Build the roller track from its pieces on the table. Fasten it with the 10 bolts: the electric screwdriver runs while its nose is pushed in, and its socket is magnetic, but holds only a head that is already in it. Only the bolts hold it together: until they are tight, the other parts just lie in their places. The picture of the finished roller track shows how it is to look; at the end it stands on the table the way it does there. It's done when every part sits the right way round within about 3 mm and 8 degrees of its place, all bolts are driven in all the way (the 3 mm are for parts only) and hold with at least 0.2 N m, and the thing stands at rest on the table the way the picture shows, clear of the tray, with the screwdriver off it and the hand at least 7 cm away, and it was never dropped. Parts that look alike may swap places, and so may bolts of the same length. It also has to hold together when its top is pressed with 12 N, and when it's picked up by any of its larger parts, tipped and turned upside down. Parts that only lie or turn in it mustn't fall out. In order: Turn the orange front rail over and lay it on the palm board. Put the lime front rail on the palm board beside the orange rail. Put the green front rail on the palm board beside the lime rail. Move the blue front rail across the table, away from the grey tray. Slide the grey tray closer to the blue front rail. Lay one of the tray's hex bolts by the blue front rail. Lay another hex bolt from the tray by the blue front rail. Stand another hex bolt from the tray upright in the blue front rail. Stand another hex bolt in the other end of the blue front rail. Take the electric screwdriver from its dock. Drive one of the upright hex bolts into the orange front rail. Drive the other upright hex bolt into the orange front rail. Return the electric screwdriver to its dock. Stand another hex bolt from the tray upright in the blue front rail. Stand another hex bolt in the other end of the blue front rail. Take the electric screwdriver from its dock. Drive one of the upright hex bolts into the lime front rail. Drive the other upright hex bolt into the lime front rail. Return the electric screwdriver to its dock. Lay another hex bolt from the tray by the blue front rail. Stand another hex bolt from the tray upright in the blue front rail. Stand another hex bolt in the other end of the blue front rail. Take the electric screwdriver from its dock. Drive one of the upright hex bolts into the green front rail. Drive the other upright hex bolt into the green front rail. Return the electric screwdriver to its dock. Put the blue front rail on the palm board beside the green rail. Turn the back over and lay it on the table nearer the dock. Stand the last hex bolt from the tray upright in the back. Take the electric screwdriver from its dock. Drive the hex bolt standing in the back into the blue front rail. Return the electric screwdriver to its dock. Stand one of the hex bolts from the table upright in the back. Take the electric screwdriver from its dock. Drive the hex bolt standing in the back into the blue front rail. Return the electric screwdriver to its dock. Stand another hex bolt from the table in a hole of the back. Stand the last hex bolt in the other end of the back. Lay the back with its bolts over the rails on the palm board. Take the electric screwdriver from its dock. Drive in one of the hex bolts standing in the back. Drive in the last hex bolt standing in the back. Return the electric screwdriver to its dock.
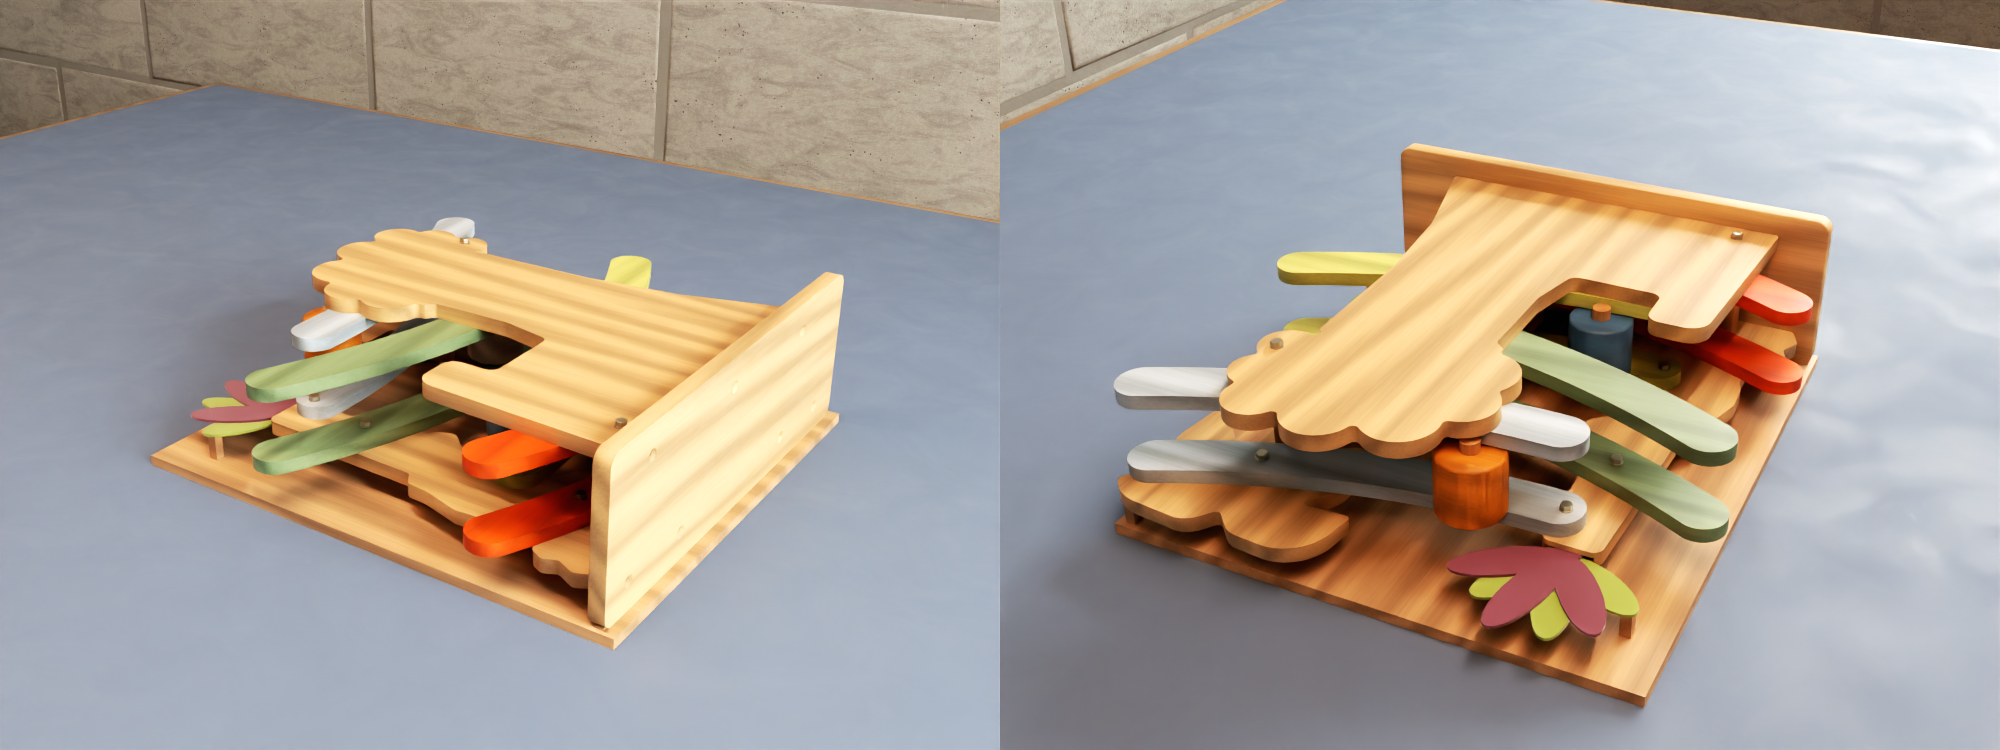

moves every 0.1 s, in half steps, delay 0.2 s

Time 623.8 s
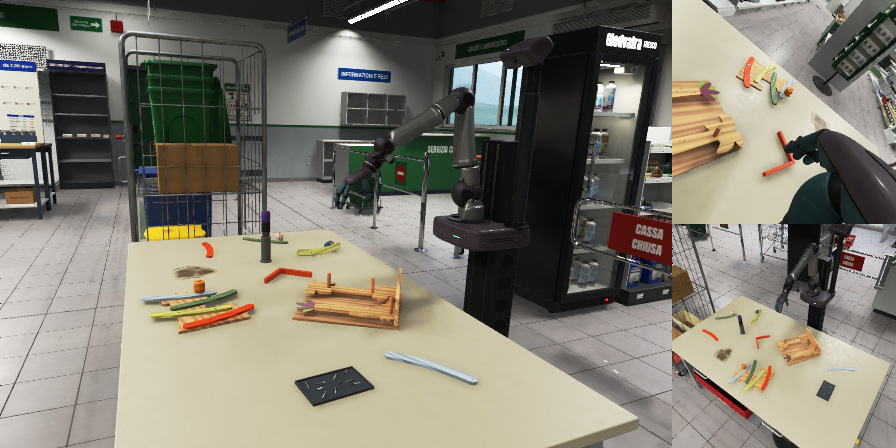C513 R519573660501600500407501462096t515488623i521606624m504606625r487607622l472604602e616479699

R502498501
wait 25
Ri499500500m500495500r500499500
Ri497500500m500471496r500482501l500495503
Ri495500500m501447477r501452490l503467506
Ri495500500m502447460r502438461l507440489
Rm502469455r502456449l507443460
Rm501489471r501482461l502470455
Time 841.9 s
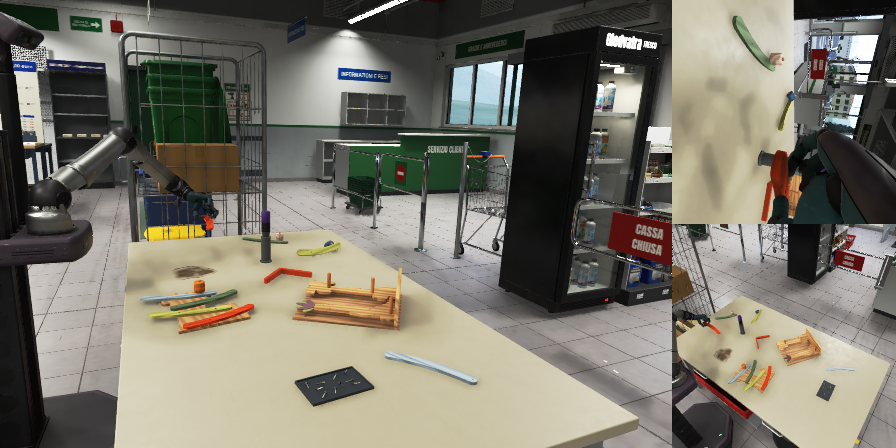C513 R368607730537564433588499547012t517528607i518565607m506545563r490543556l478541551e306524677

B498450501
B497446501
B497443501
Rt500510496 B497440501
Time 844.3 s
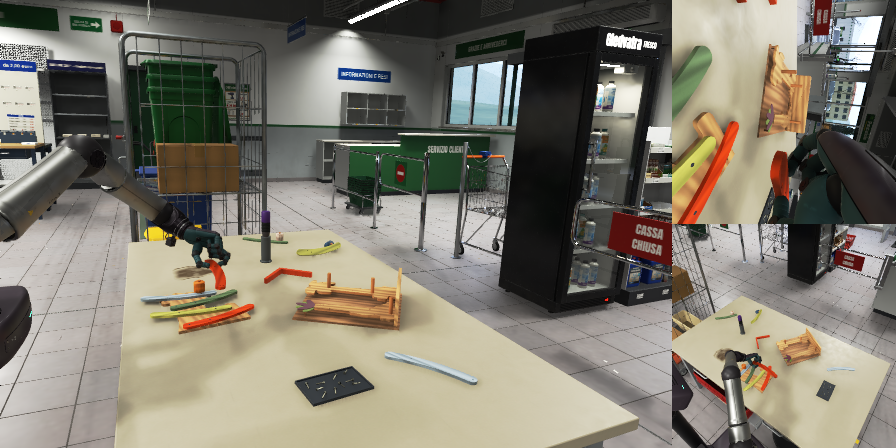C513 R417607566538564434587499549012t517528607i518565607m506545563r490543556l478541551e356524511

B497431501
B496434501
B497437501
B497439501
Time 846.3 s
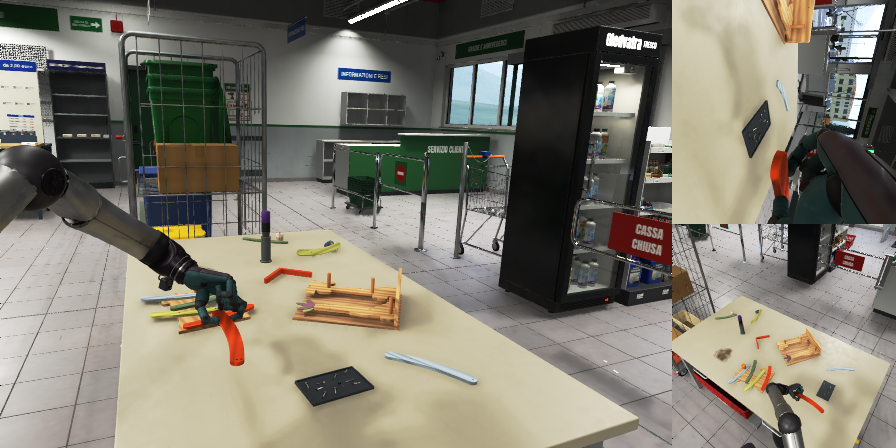C513 R445607479539564434586499550012t517528607i518565607m506545563r490543556l478541551e384524424

B500495508
B500491516
R499496494 B500486523
B500481530
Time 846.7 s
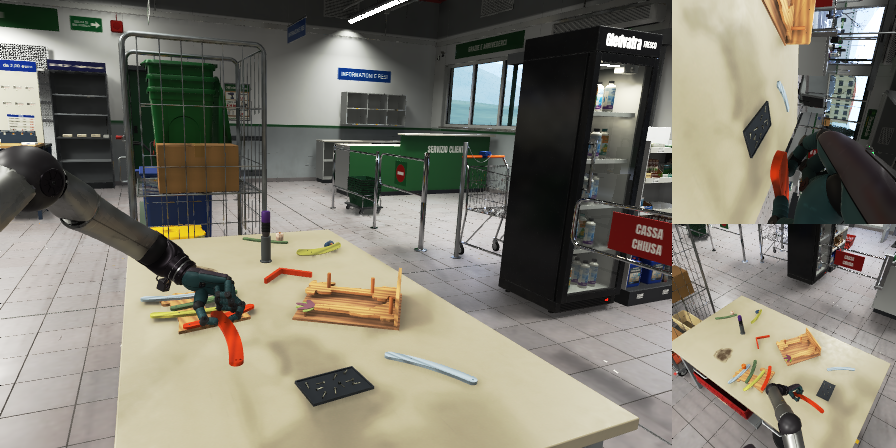C513 R442607480541564435585499552012t517528607i518565607m506545563r490543556l478541551e383524423

B501477536
B501474543
Ri501490495 B501470549
B501467555
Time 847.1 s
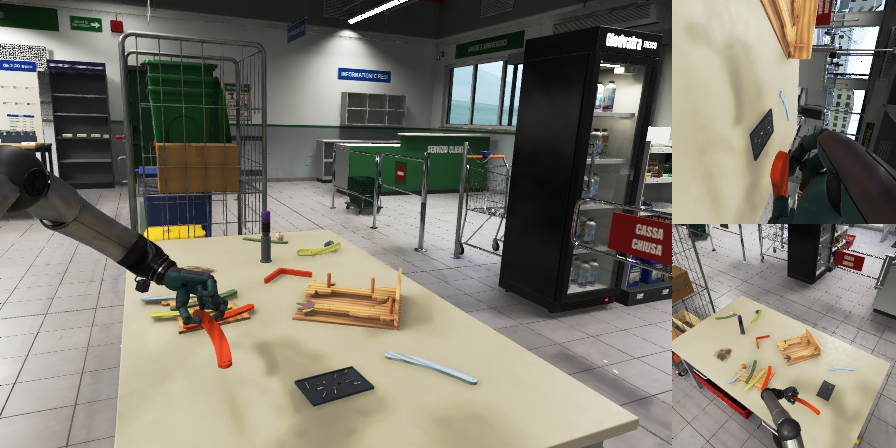C513 R432606480547564439579499561012t517528607i518565607m506545563r490543556l478541551e379524418

B502463561
B503460566
B503457570
B503455574
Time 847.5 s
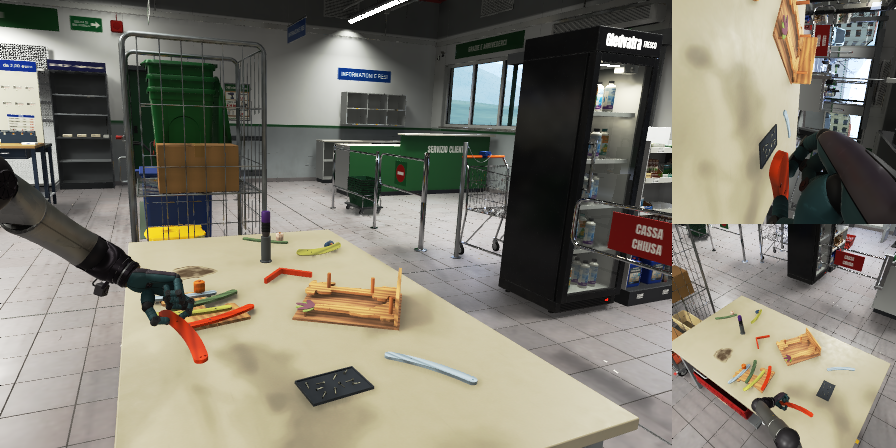C513 R413607479557564449568499574012t517528607i518565607m506545563r490543556l478541551e372524408

B503453578
B504451581
B504449584
B504448585
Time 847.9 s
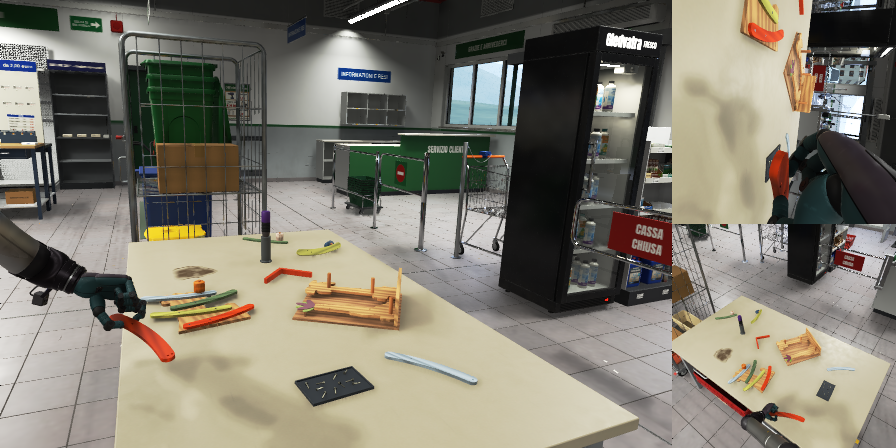C513 R393607474566564461552499585012t517528607i518565607m506545563r490543556l478541551e368524398

B504448586
B505448587
Ri502490495 B505447588
B504447587
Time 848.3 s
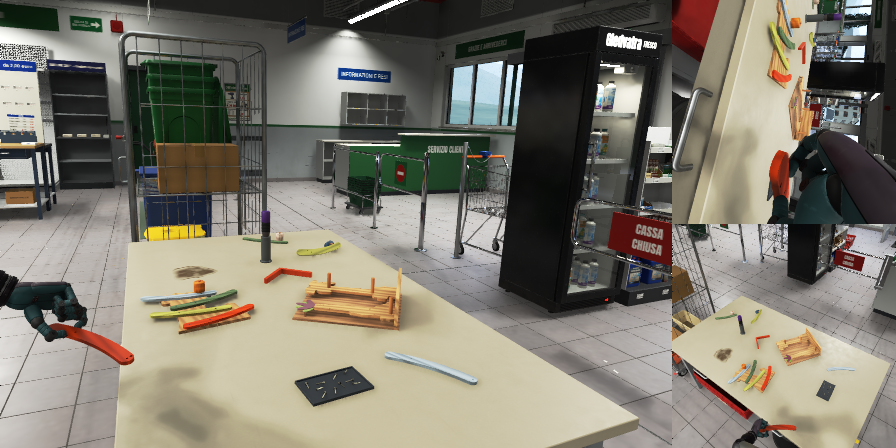C513 R370606462574564478529499596012t517528607i518565607m506545563r490543556l478541551e364524383

B504448585
Rt500510495 B504450583
B504451581
B503453578
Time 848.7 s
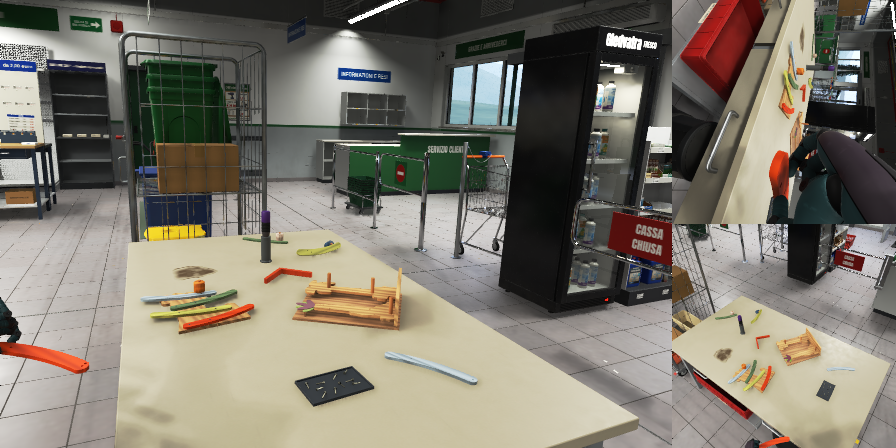C513 R349606442577564500501499600012t517528607i518564607m506545563r490543556l478541551e365524362

B503455575
B503458571
B503460566
B502463561
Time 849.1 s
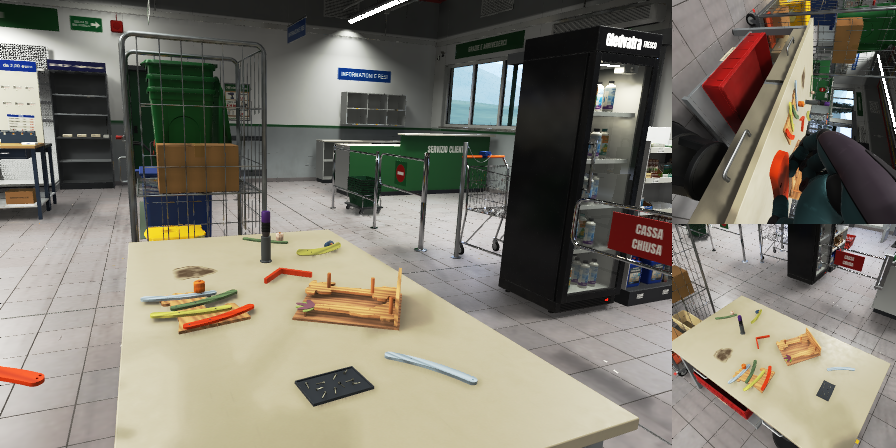C513 R336606423575564517479499598012t517528607i518565607m506545563r490543556l478541551e370524349

B501466556
B501470550
B501474543
B501478537
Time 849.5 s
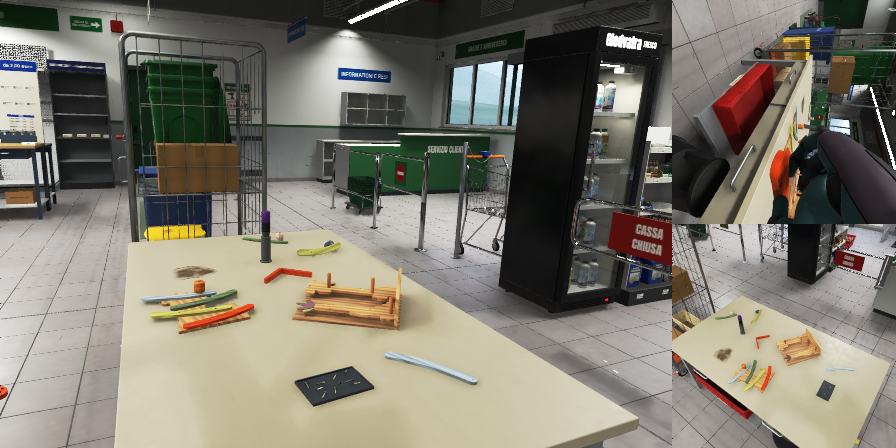C513 R329606407571564529463499593011t517528607i518565607m506545563r490543556l478541551e375524339

B501481531
B500485524
B500490516
B500495509
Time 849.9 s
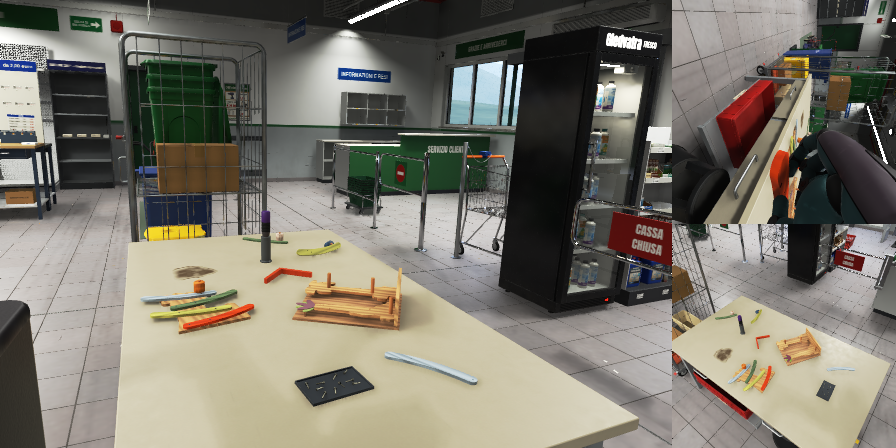C513 R327607397568564536454499589011t517528607i518565607m506545563r490543556l478541551e379524334

B500498503
B500496500
B500491499
B500485500
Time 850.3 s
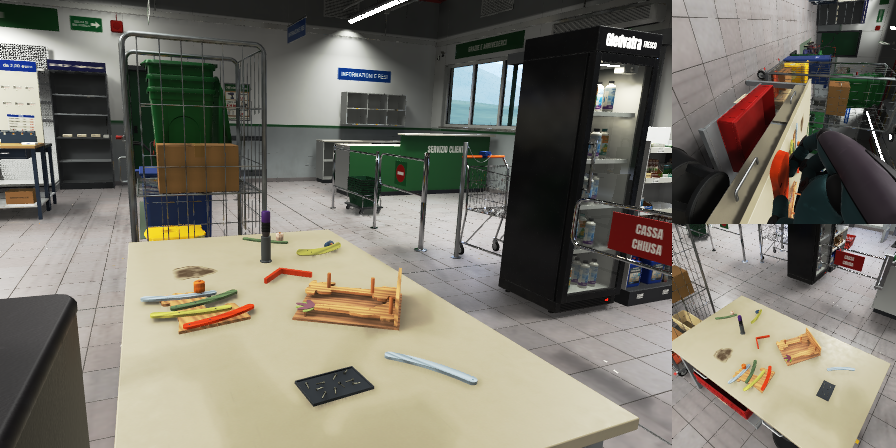C513 R327607396567564537453499588011t517528607i518565607m506545563r490543556l478541551e380524334

B500480500
B500475500
Rt499510496 B500471500
B500466500
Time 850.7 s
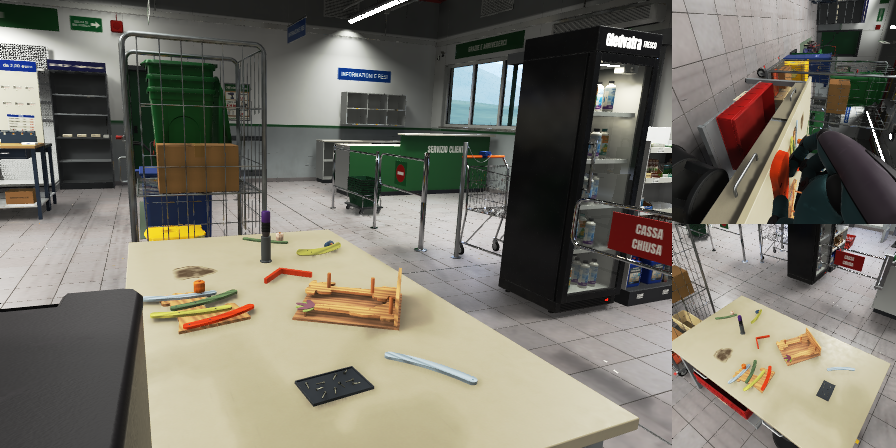C513 R334607398567564537453499588011t517528607i518565607m506545563r490543556l478541551e388524336

B500461500
Rt500510495 B500456500
B500452500
B500449500
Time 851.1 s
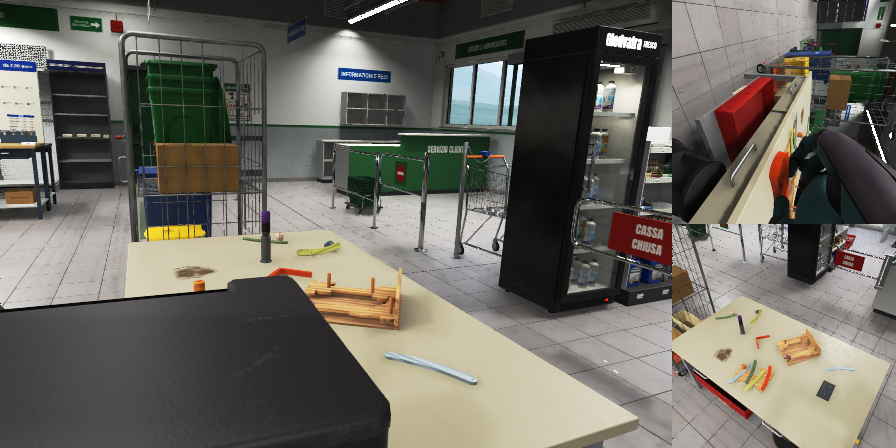C513 R349607404567564537453499588011t516528607i518564607m506545563r490543556l478541551e403524342

B500445499
B500441499
B500438500
B500435500
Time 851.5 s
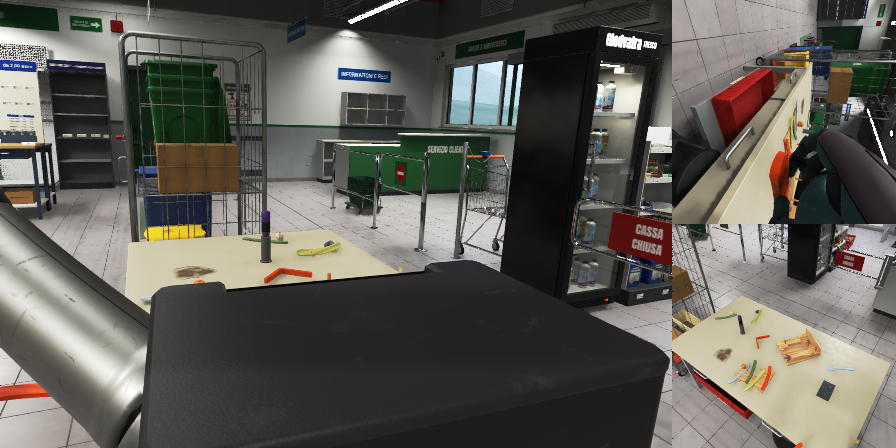C513 R371607412568564537453499588011t516529607i518564607m506545563r490543556l478541551e424524349

B500432500
B500430500
B500428500
B500426499
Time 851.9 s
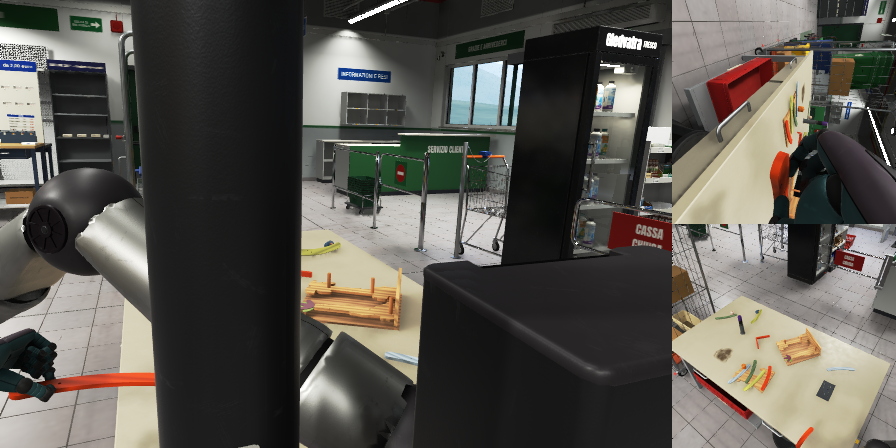C513 R398607421567564537453499588011t516529607i518565607m506545563r490543556l478541551e451524359

B500424499
B500424500
B500423500
B500423500
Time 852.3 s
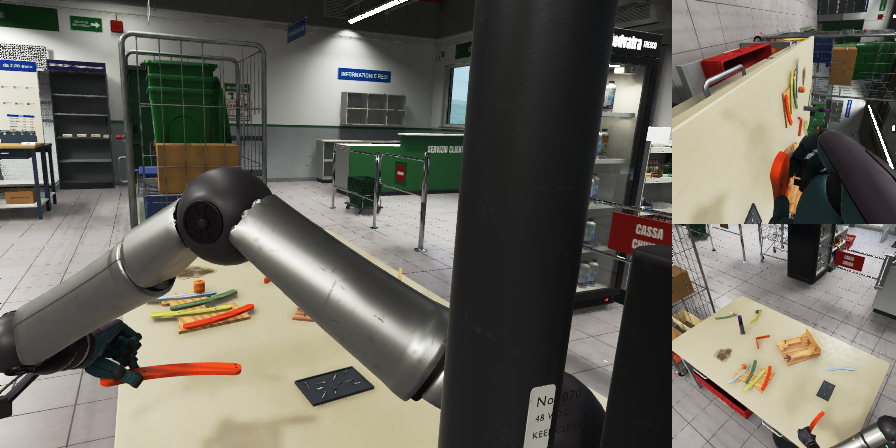C513 R428607432567564537453499588011t516529607i518565607m506545563r490543556l478541551e481524369

B500423500
B500423500
B500423500
B500425499
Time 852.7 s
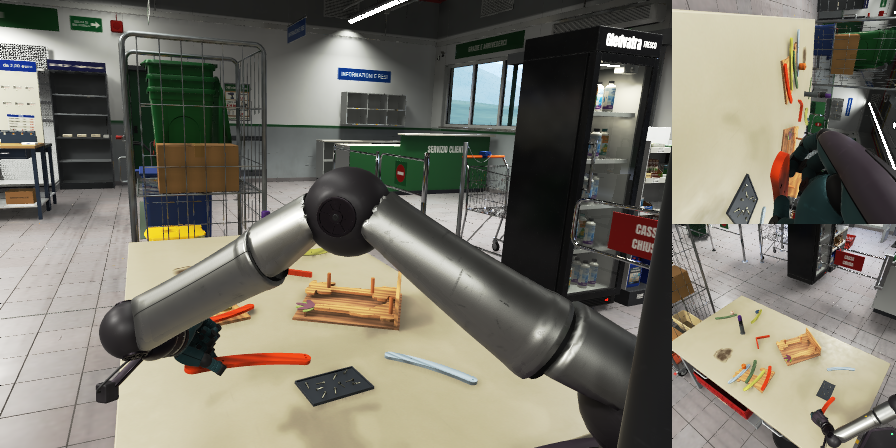C513 R459607442568564537453499588011t516529607i518565607m506545563r490543556l478541551e512524380

B500427499
B500428500
B500430500
B500432500
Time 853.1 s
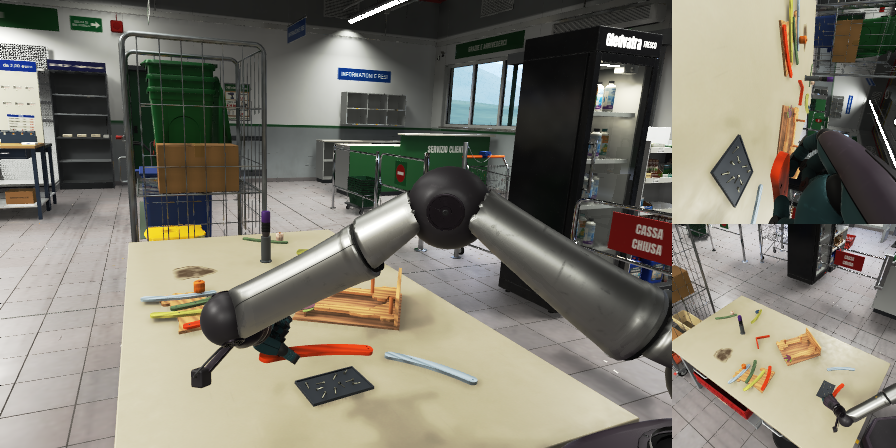C513 R485607451568564536453499588011t516529607i518565607m506545563r490543556l478541551e534524388

Rt501510495 B500435500
B500438500
B500442499
B500446500
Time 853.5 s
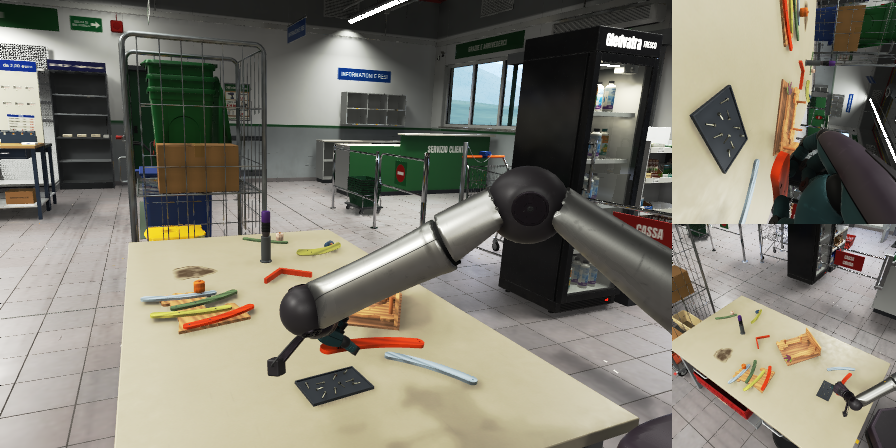C513 R515607462568564537453499588011t516529607i518564607m506545563r490543556l478541551e568524399

B500449500
B500453500
B500457500
B500462500
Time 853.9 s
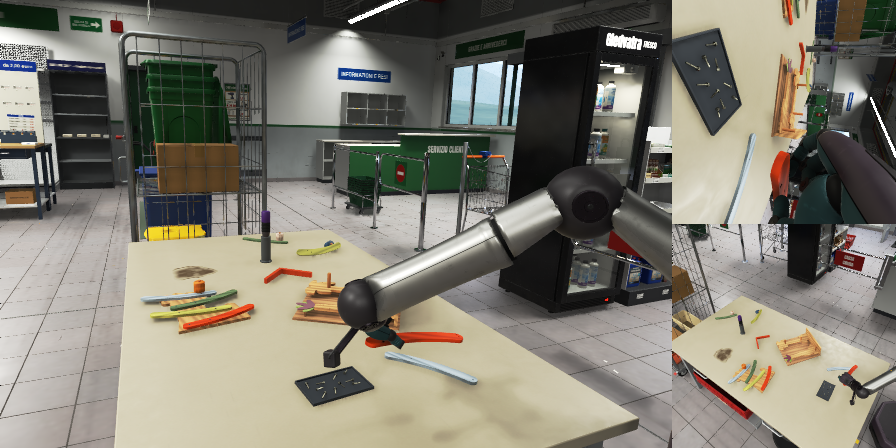C513 R536607469568564536453499588011t516529607i518564607m506545563r490543556l478541551e588524406

B500466500
B500471500
B500476500
B500482500
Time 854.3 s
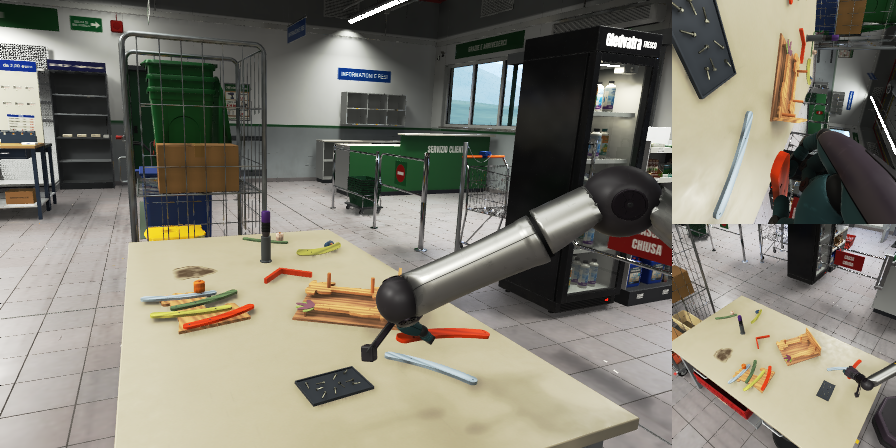C513 R550607474568564536453499588011t516529607i518564607m506545563r490543556l478541551e602524411

B500487500
B500491500
hold
B500497503
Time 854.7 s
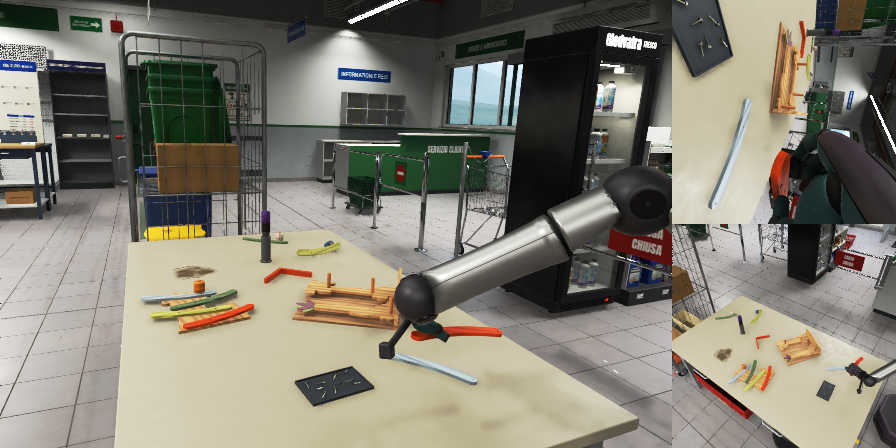C513 R555607476568564536453499588011t516529607i518564607m506545563r490543556l478541551e607524413

B500495509
B500490517
B500485524
B500480531
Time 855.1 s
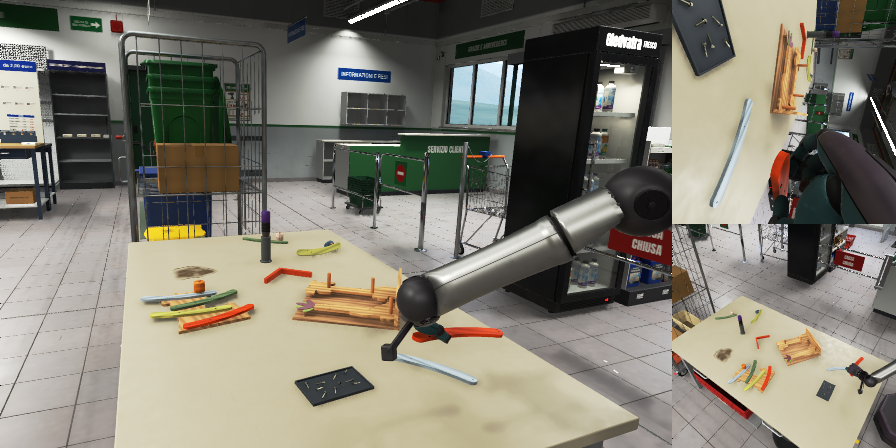C513 R555607473567564538451499587011t516529607i518564607m506545563r490543556l478541551e609524412

B501476537
B501473544
B502470550
B502466556
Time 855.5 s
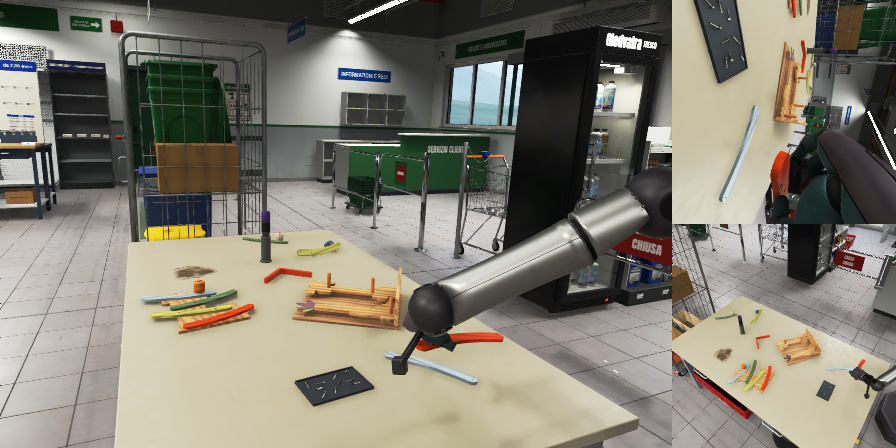C513 R554607462562564545442499582011t516529607i518564607m506545563r490543556l478541551e615524407

B502462561
B502459566
B503456570
B503454575
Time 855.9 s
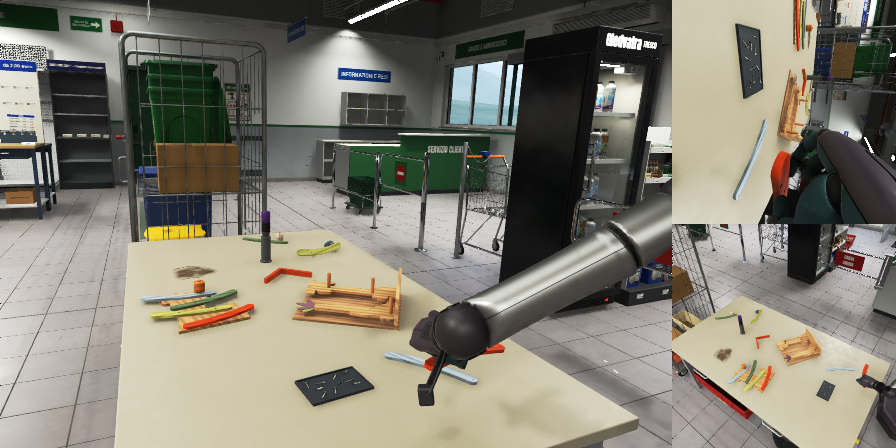C513 R555607444553564555429499570011t516529607i518564607m506545563r490543556l478541551e624524401

B503452578
B504451581
B504449583
B504447585
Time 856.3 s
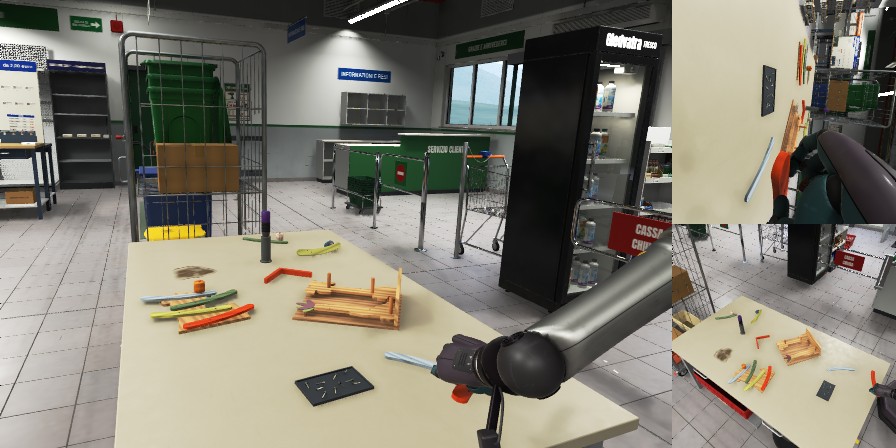C513 R560606421540564566415499552011t516529607i518564607m506545563r490543556l478541551e638524394

B504446587
B505446588
B505447587
B504447586
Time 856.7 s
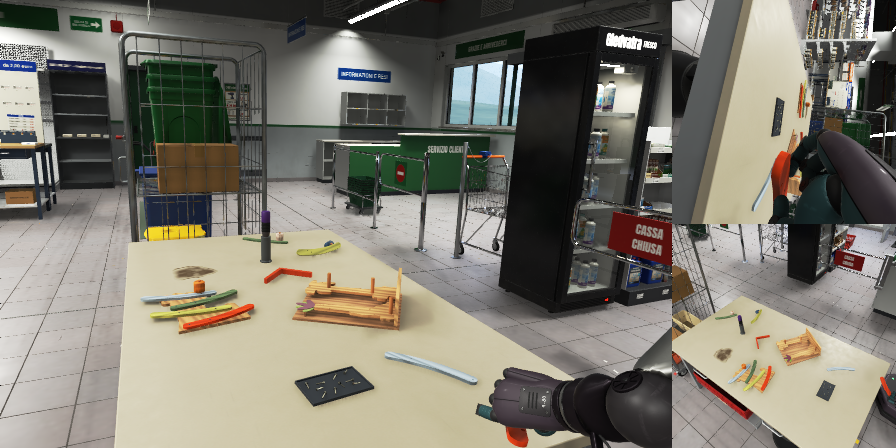C513 R573606398522564574404499529011t516529607i518564607m506545563r490543556l478541551e654524392

B504447586
B504448584
B504450582
B503452579
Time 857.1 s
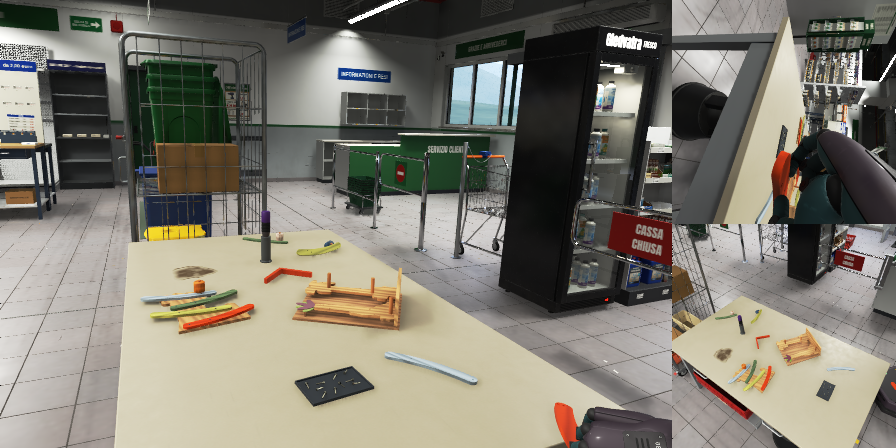C513 R590606379503564577400499504011t516529607i518564607m506545563r490543556l478541551e670524393

B503454576
B503456571
B503458567
B502461562
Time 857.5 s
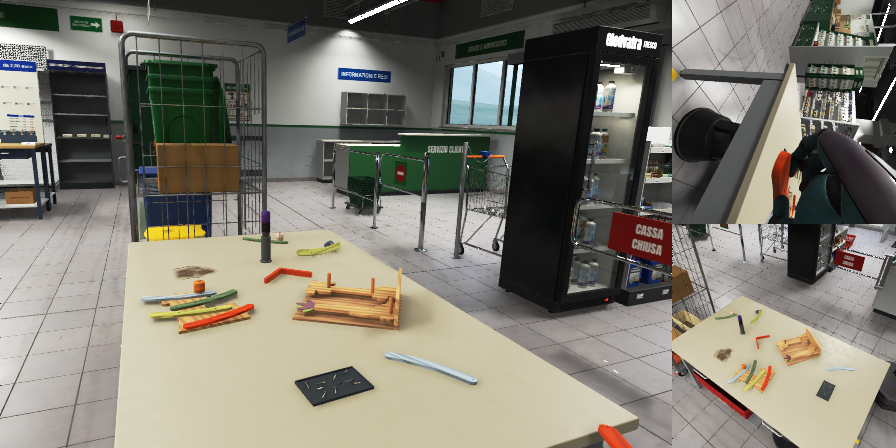C513 R609607365485564575402499482011t516529607i518564607m506545563r490543556l478541551e684524397

B502465557
B502469552
B501472546
B501476539
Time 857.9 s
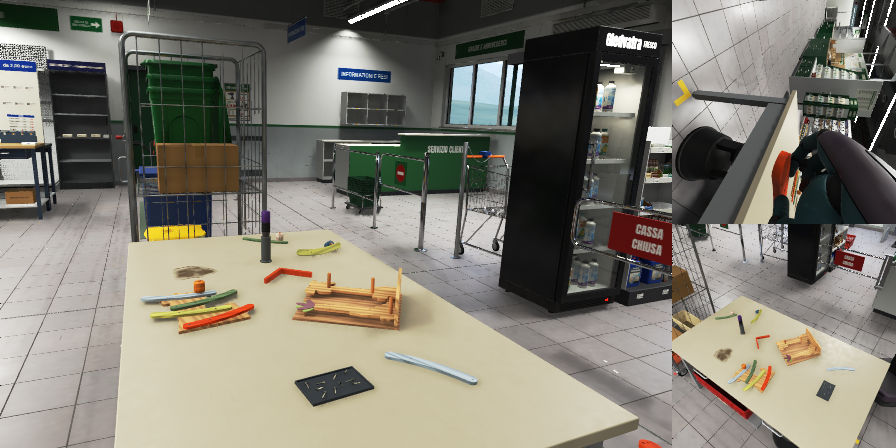C513 R625606359473564572406499465011t516529607i518564607m506545563r490543556l478541551e694524403

B500480532
B500484526
B500488519
B500493512
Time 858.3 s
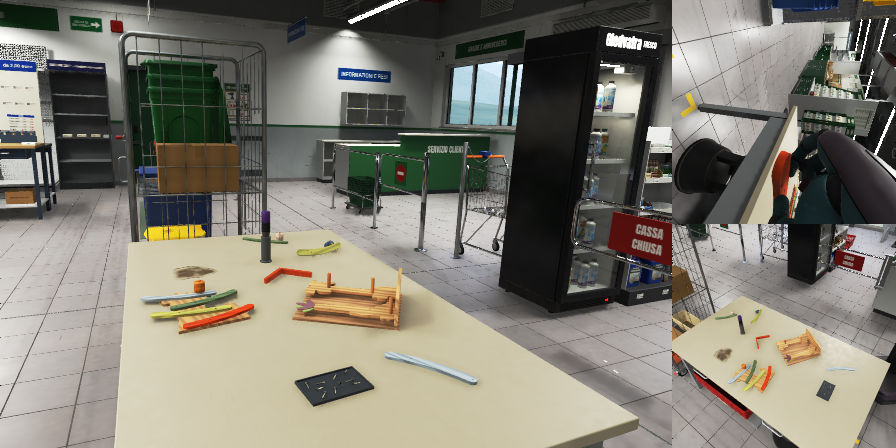C513 R635607356466564569410499456011t516529607i518564607m506545563r490543556l478541551e700524407

hold
hold
hold
hold
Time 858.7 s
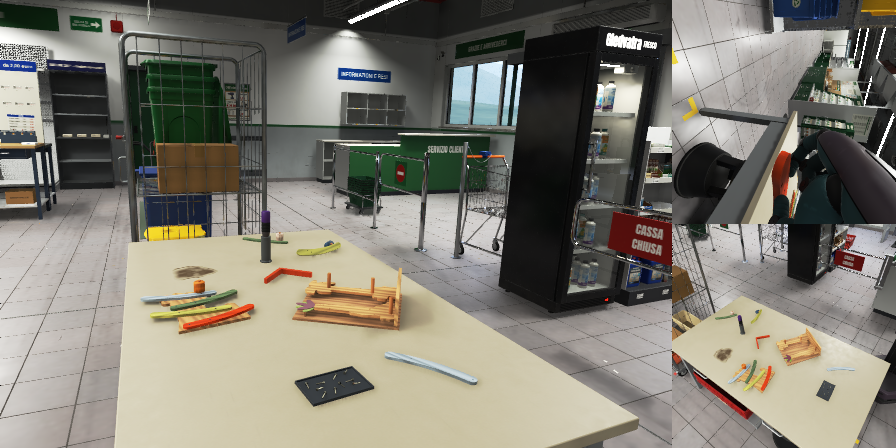C513 R638607355464564568411499454011t516529607i518564607m506545563r490543556l478541551e701524408

hold
hold
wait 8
B500497500
B500491500
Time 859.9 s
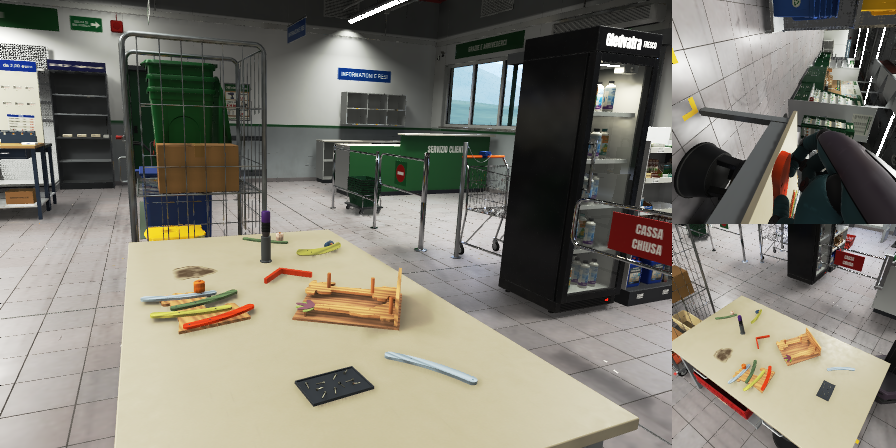C513 R638607355464564568411499454011t516529607i518564607m506545563r490543556l478541551e701524408

B500485500
B500479500
B500473501
B499468501
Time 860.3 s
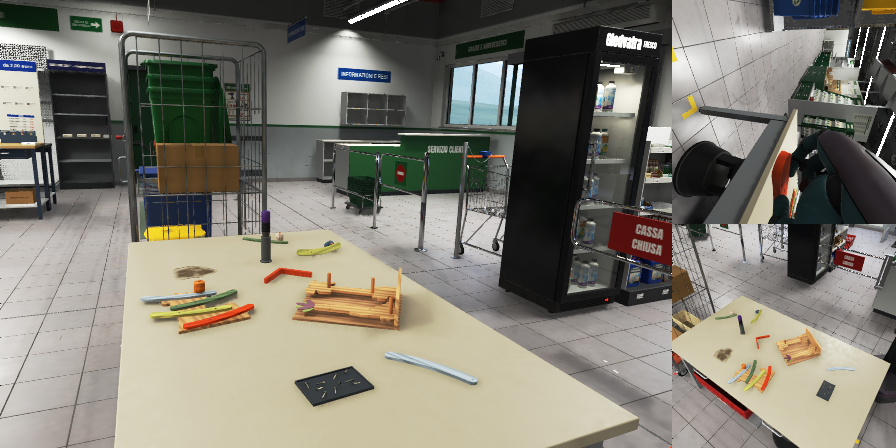C513 R636607361464564568411499454011t516529607i518564607m506545563r490543556l478541551e699524413

Rt500510495 B499462501
B499457501
B500452501
B500448501
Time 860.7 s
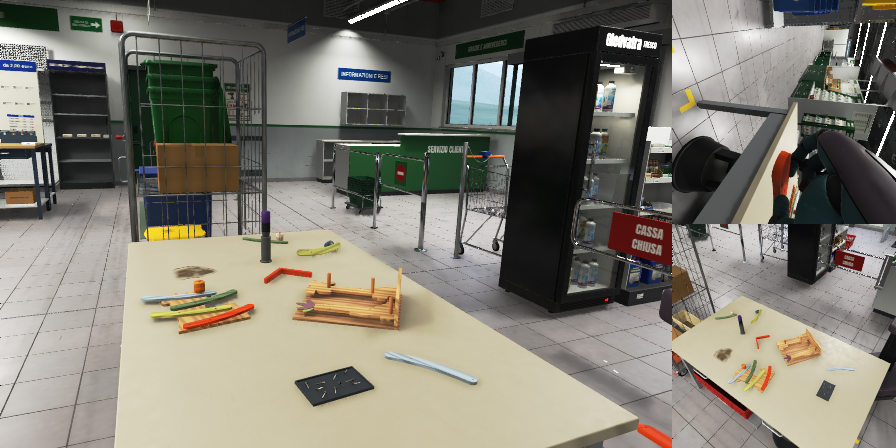C513 R632607375464564568411499454011t516529607i518564607m506545563r490543556l478541551e695524428

B500444501
B499440501
B499436501
B499433501
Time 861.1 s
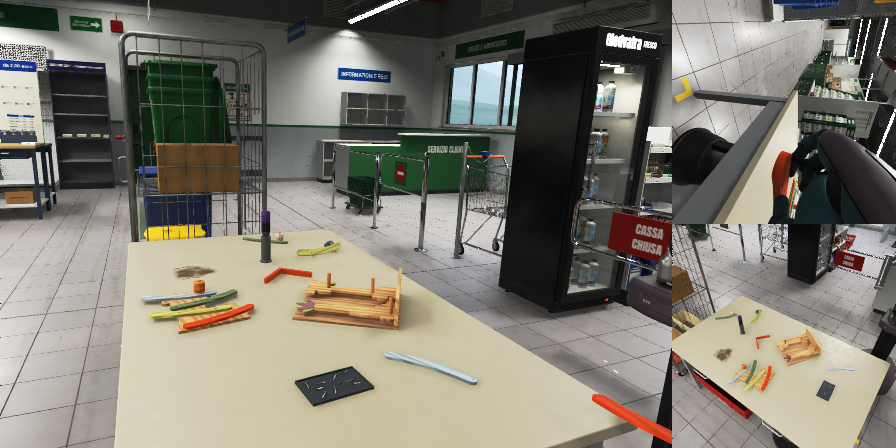C513 R625607397464564568411499454011t516529607i518564607m506545563r490543556l478541551e687524450

B500430501
B500428501
B500426502
B499425502
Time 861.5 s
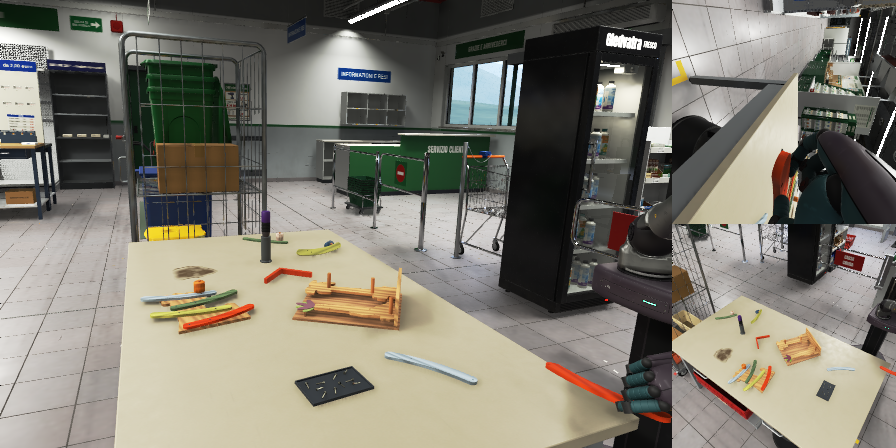C513 R616607424464564568411499454011t516529607i518564607m506545563r490543556l478541551e679524477

B499424502
B499424501
B499424501
B499424501
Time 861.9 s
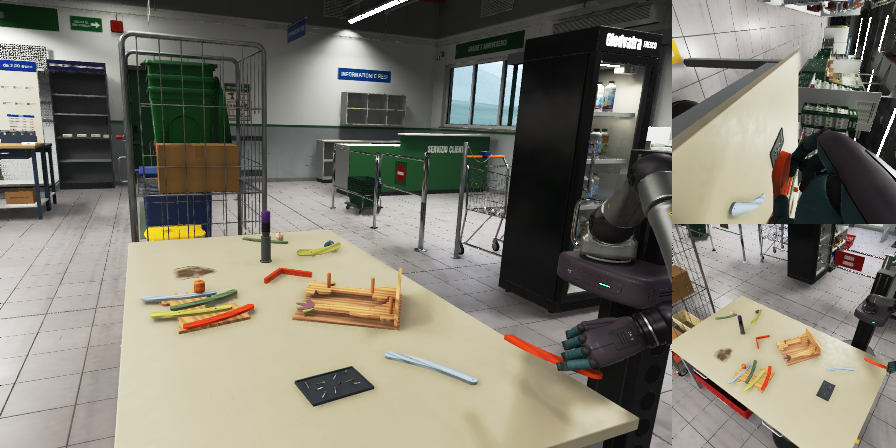C513 R607606454463564567412499453011t516529607i518564607m506545563r490543556l478541551e669524507

B499425502
B500427502
B500429502
B499431501
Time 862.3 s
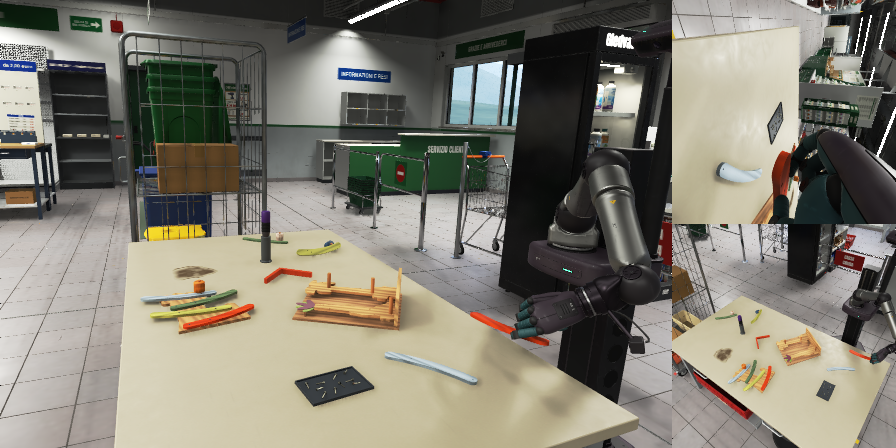C513 R597606484463564567412499453011t516529607i518564607m506545563r490543556l478541551e659524537

B499434501
B499437501
B500441501
B500445501
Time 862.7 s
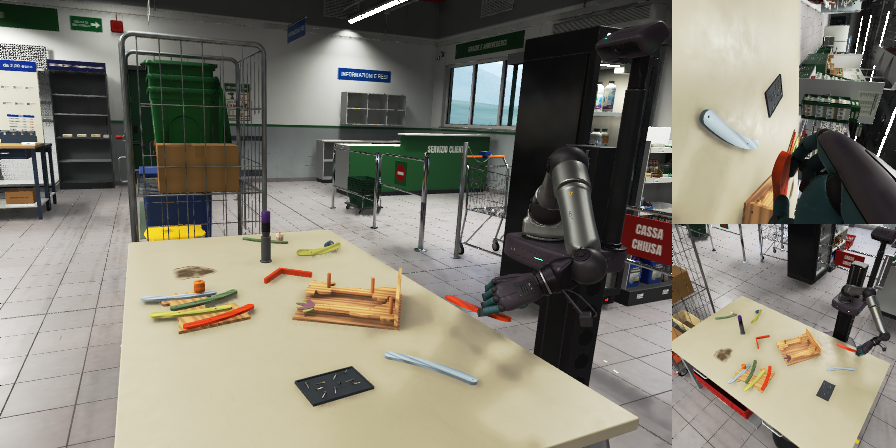C513 R588606510463564567412499452011t516529607i518564607m506545563r490543556l478541551e650524564

B500450501
B499454501
B499459501
B500464501
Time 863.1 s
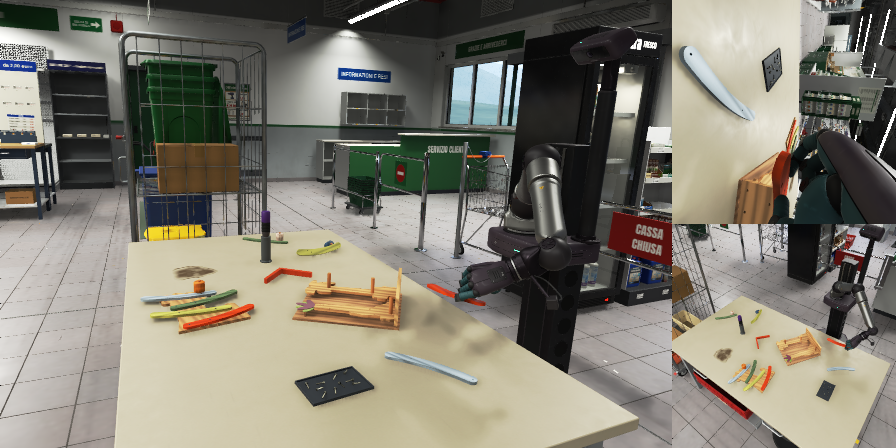C513 R581607530463564567412499452011t516529607i518564607m506545563r490543556l478541551e643524584

B500470501
B500475500
B500481500
B500487500
